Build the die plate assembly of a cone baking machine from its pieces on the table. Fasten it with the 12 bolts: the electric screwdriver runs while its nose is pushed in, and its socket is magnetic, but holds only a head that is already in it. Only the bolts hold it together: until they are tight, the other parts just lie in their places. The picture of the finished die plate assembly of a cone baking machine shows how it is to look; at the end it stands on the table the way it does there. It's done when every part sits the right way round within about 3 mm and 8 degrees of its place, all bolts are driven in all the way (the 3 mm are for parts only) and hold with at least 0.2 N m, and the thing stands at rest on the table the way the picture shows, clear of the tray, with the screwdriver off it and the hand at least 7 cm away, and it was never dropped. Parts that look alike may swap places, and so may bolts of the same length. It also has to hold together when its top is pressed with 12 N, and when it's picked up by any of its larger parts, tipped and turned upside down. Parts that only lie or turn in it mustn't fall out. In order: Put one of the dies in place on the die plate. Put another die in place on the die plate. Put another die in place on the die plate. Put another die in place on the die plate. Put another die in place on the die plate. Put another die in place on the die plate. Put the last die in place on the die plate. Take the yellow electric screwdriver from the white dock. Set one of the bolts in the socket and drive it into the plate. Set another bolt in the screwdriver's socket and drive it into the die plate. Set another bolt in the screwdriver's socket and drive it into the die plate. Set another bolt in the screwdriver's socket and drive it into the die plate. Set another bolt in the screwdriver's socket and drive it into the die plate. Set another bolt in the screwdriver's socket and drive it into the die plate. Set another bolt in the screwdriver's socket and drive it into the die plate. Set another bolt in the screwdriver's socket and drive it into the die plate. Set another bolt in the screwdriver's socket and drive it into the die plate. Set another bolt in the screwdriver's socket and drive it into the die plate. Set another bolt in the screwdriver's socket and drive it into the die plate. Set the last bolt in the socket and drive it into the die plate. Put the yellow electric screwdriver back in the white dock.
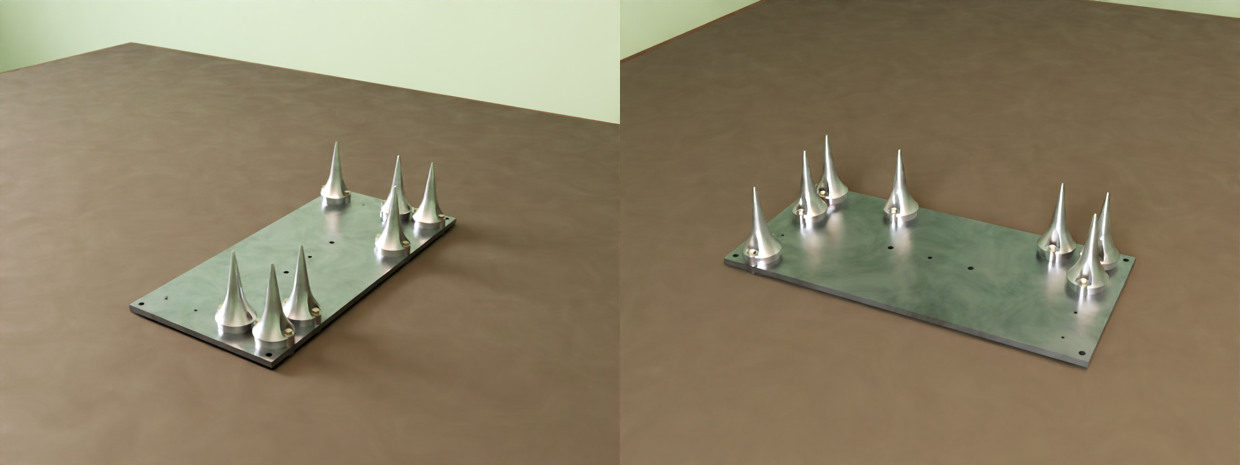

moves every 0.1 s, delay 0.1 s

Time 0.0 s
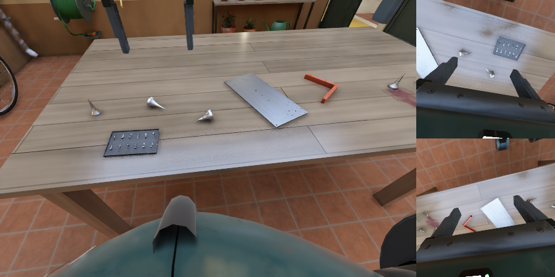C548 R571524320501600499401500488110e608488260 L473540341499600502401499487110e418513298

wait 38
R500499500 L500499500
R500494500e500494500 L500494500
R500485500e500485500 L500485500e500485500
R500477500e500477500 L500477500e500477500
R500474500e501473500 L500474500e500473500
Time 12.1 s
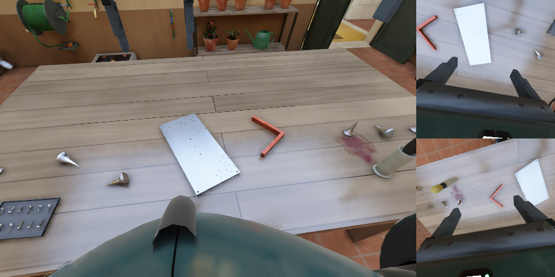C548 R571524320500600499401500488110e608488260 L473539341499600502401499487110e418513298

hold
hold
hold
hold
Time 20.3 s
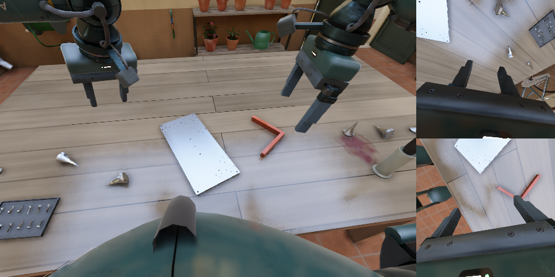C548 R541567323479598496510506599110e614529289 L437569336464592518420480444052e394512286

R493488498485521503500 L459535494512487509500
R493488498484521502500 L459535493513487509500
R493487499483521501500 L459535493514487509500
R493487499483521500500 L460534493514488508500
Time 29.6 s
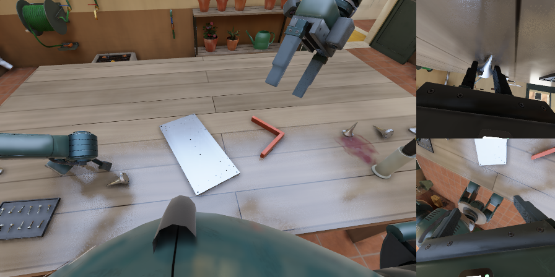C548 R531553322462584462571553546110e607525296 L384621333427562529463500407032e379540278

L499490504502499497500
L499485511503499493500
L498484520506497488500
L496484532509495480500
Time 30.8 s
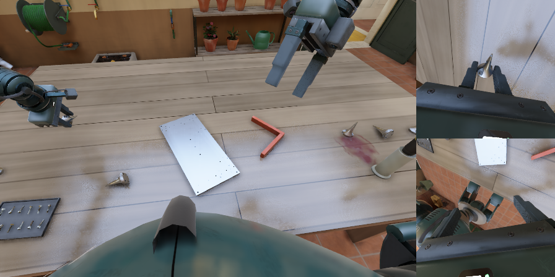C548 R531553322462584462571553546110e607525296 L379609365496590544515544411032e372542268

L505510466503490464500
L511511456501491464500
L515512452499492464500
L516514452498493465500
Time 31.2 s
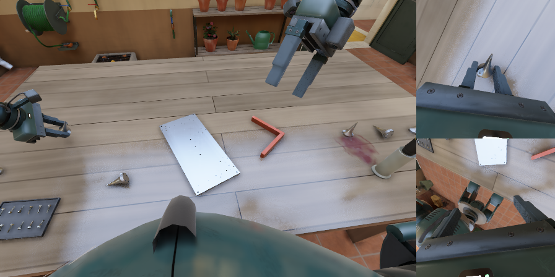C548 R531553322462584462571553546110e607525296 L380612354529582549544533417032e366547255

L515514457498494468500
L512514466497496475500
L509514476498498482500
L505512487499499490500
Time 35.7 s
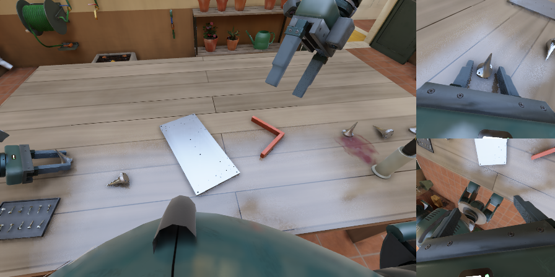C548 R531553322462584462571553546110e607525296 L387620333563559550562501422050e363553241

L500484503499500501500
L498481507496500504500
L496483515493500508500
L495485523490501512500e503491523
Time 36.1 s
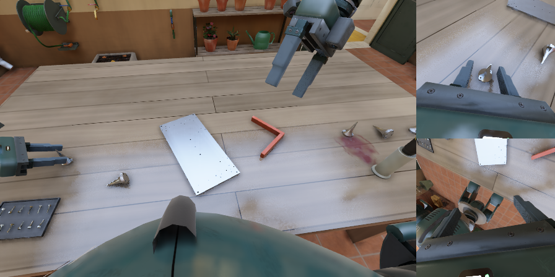C548 R531553322462584462571553546110e607525296 L386614335560563548562500422050e363551240

L493488528487500516500
L490488526484500520500
L491487516482500522500
L493484501482500523500
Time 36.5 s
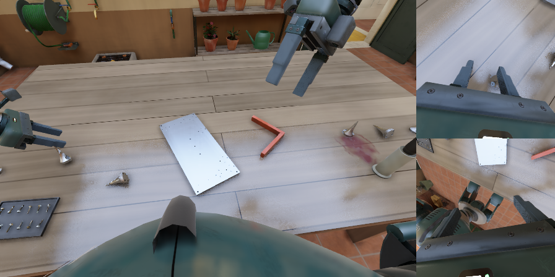C548 R531552322462584462571553546110e607525296 L383608345543584533561500421050e365546252

L496483483482500523500
L497486471482499522500
L498491466484499520500
L499496469488500516500e499489496
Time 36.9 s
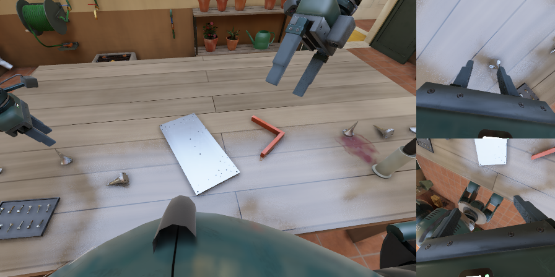C548 R531552322462584462571553546110e607525296 L381602336509599507562500422050e367538258

L500499476491500510500
L501500485494500506500
L501501493
hold
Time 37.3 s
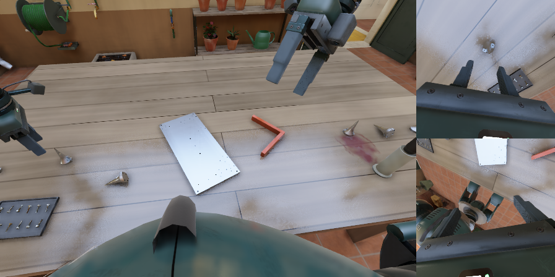C548 R531552322462584462571553546110e607525296 L381600329498600499562500422050e367535257

hold
L500500500
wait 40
L500502500
L502506501500498500500
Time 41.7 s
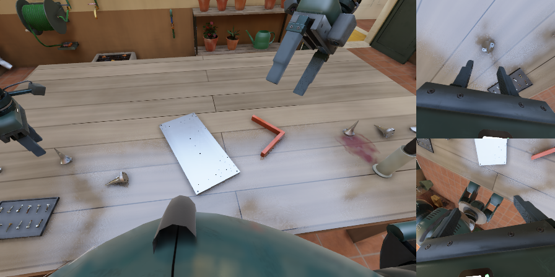C548 R531552322462584462571553546110e607525296 L381601329498600498562500422050e367535257

L504511503500496500500
L506518505500494500500
L507525506500493500500
L508530506500492500500
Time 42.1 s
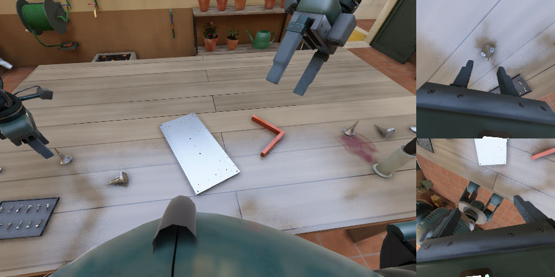C548 R531552322462584462571553546110e607525296 L383606331498600498567500426050e368536259

L507531505500493500500
L505527503500495500500
L504520502500497500500
L502513501
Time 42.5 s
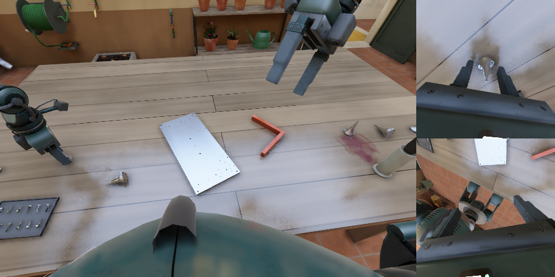C548 R531552322462584462571553546110e607525296 L386619333499600498574499432050e370541264

L500509500
hold
hold
hold
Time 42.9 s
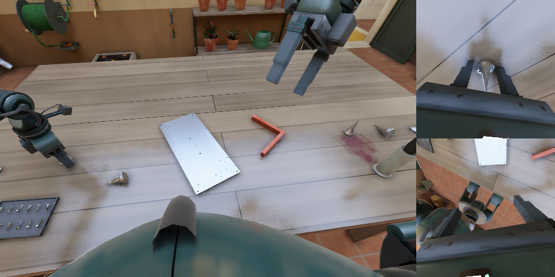C548 R531552322462584462571553546110e607525296 L386621333498600498574500433050e370542264

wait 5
L500500500500500500493
hold
hold
L500500500500500500493
hold
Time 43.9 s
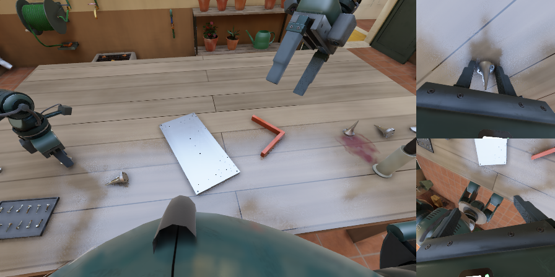C548 R531552322462584462571553546110e607525296 L386621333498600498574500433043e370542264

L500500500500500500493
hold
L500500500500500500493
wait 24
R497501499499500501500 L500496500
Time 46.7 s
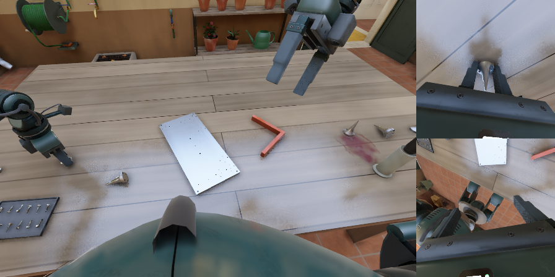C548 R531552322462584462571553546110e607525296 L386621333499600498574500433032e370542264

R493502499498500503500 L500492500
R485503497495500505500e496500505 L505484500501500499500
R479504496493500507500 L512478500502501497500
R472506494491500508500 L521473501504503495500
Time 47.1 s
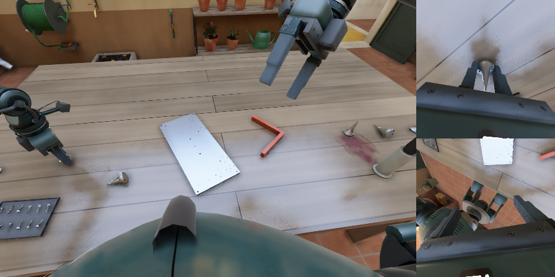C548 R526554321457579457567560543110e606526298 L389616333500600499574499432032e369540263

R468507493489500510500 L528471500505505494500
R466507493488500511500 L537469500507507492500
R466507493488500512500 L543469499508507490500
R465506493488500511500 L546469499509507490500
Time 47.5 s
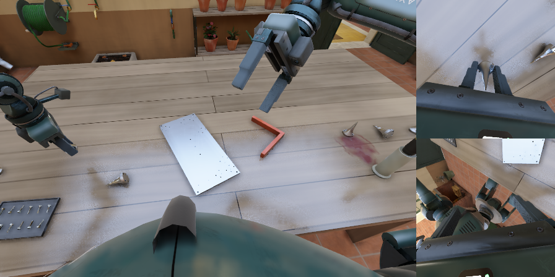C548 R514556319447566446558574533110e602530302 L400606332509599507568499427032e368538260

R465506494488500511500 L547468499509507490500
R466506496489500511500 L547468500510508490500e499493497
R466506497489501512500 L548469500510508490500
R466506496488501512500 L548469500510507491500
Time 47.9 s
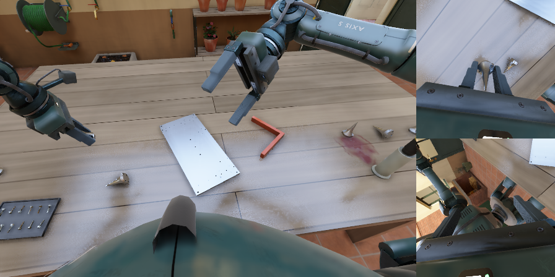C548 R499558317439546436545587520110e595538307 L420593332525595519560500420032e367537257

R466507495488500511500 L548470500511507491500
R466505495488500511500 L547469501511507491500
R466505494488500511500 L546469500511507491500e504493507
R466505494488501511500e477523507 L546468500511506492500
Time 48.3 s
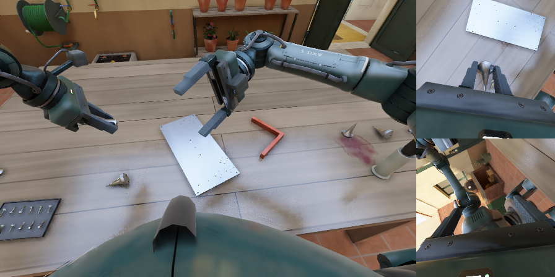C548 R485560315433524430530595504110e587547312 L440581332539587530552506415032e368535259

R467505494488501511500 L545468499512506492500
R471504495490500510500 L541470500511506492500
R475505496491500509500 L536476500509505494500
R482503498493501507500 L527481500507503495500
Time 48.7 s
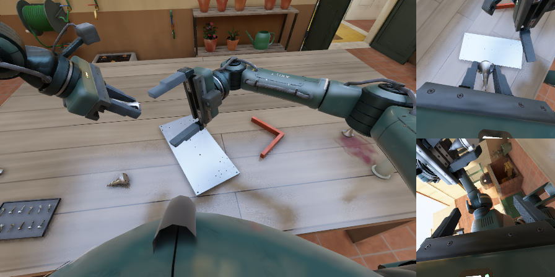C548 R472562313431502428515598488110e576557315 L458568332550577539546515412032e370531263

R488503499495501504500 L517487499505502497500
R493501500 L507493499
L502498500501501499500
R500500500500500500500
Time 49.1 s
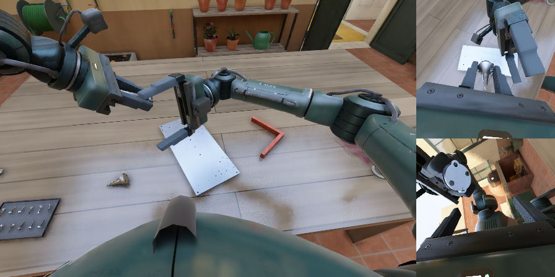C548 R468562313430494429510598482110e571562315 L464563331554573542544518412032e372530266

hold
hold
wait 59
R501500500 L500500500501500501500
R505500499 L500504503502503504500
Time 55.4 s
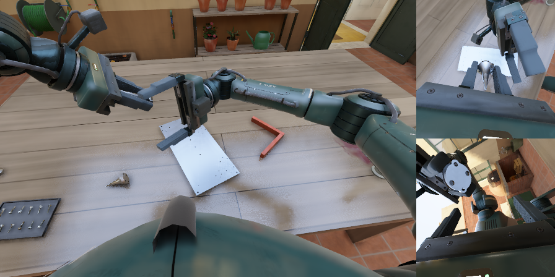C548 R468562313430494429510598482110e571563315 L464564332555573542544518412032e372530266

R510499498 L500509506503507507500
R518498498 L499516510505513512500
R525497496 L498521514507519517500
R532496495 L497527519508525521500
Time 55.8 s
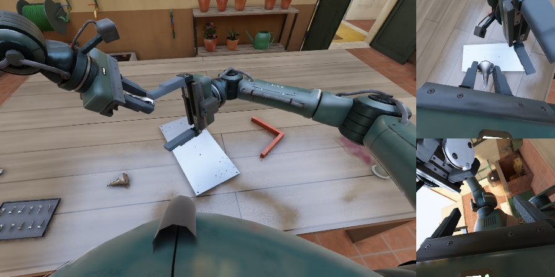C548 R473562312430494429510598482110e575562314 L463568335550577539528528408032e373531269

R537495495 L497531522509529524500
R539496495 L497532523508532524500
R539497494e532493486 L497532523507533523500e525501528
R538497494 L497532523506534522500
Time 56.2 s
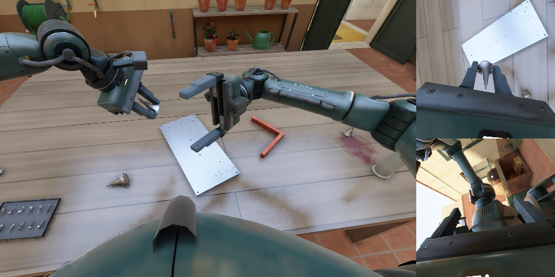C548 R488560310430494429510598482110e588561308 L462581344538588529476540411032e381532280

R538496494 L496532523505535521500
R538495494 L496532523503536520500
R539496493 L496532523501537519500
R539496493 L497531523500537518500
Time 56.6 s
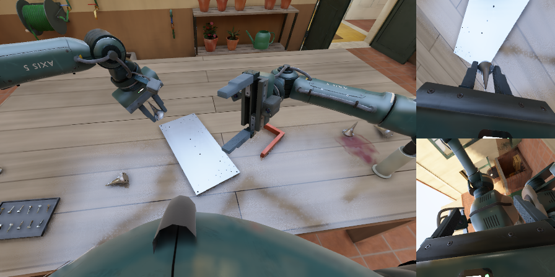C548 R507558307430494429510598482110e603557299 L460596355521596517421527444032e397535293

R538496494 L497531522499537516500
R537496495 L497531520497537514500
R536496496 L496530519496534512500
R532497496e516490483 L498526515496527510500
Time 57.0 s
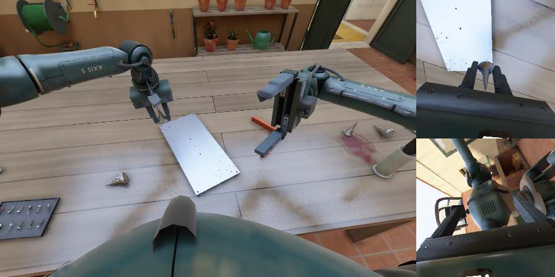C548 R522556304430494429510598482110e613554290 L459609364506600505401507491032e413541302

R527497496 L499522511497520507500
R520497496 L499516507499512504500
R513499497 L498510504500505502500
R506500499 L499504502
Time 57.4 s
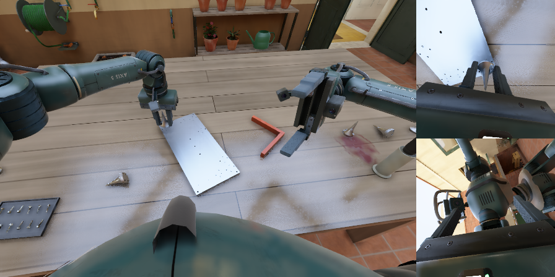C548 R531555303430494429510598482110e617551285 L458616367500600502401500511032e422546304

hold
hold
hold
hold
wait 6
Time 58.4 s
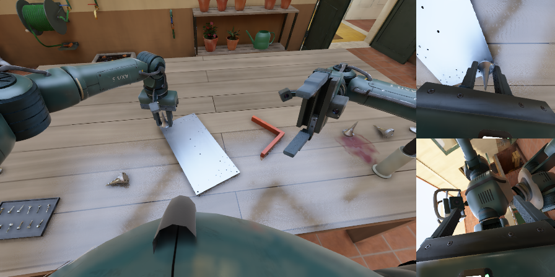C548 R532555303430494429510598482110e617551285 L458616368500600502401500511032e422546304

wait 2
L500501500
L500503500
L500504500
L500505499
L500505499
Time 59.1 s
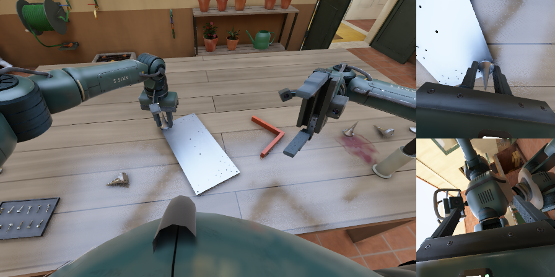C548 R532555303430494429510598482110e617551285 L458618368500600502401500511032e422546304

L500506499
L500505500
L500504500500500499500
L500503500
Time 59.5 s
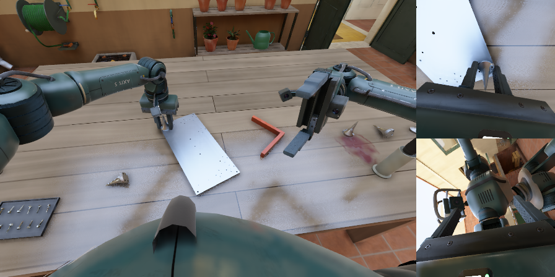C548 R532555303430494429510598482110e617551285 L458620367500600502401500511032e422548304

hold
L500500500
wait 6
L500500500500500500515
L500500500500500500509
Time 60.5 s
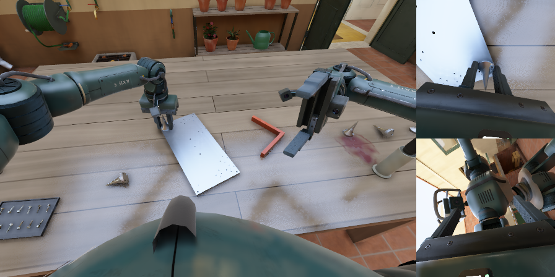C548 R532555303430494429510598482110e617551285 L458620367501600502401500511032e422548304

hold
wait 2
L500498500
L500494500
L500487500
